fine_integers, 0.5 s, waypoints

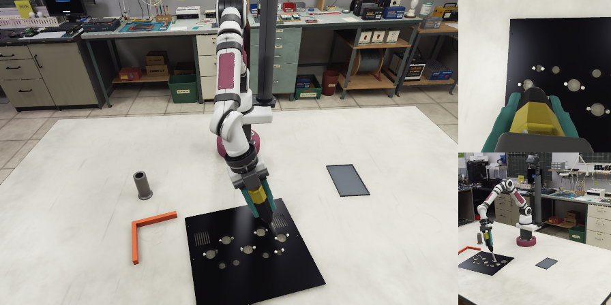R 443 45 152, 11 33 -94, 19 -93 -30, 33. Camera 883 -28 675, -78 -1 -62, 2 100 -3
44339,4482,15244,-27990,-2485,-2076,3305

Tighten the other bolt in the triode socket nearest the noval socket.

43298,11425,16011,-30680,-3136,-2774,39
